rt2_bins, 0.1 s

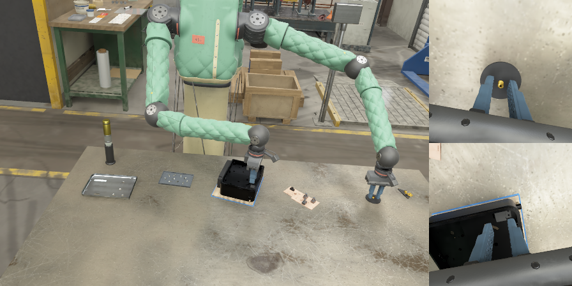R 742 260 111, -1 1 -100, 96 -26 -1, 24. L 684 817 20, 0 0 -100, -1 -100 0, 24. Base. Camera 2036 102 1041, -86 -1 -51, -4 100 5

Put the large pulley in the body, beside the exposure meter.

0 128 128 128 128 128 128 199 128 128 128 128 128 128 193 128 128 128
